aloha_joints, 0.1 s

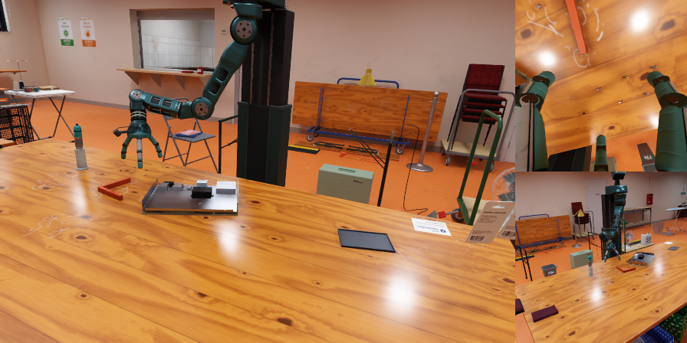R joints 59 22 80 41 -108 87, 351 -314 77, 0 -1 -100, -70 -71 0, 148, tips 0 -84 153, 73 42 153, -73 42 152. Torso joints 715. Base. Camera 1225 714 494, -83 -45 -34, -49 87 5
[1.023, 0.389, 1.398, 0.714, -1.890, 1.519, 1.00, 0.000, -0.084, 0.153, 0.073, 0.042, 0.153, -0.073, 0.042, 0.152, 0.715, 0.000, 0.000, 0.000]

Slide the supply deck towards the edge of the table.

[0.981, 0.355, 1.456, 0.719, -1.872, 1.578, 1.00, 0.000, -0.085, 0.152, 0.073, 0.042, 0.152, -0.072, 0.042, 0.152, 0.715, 0.000, 0.000, 0.000]
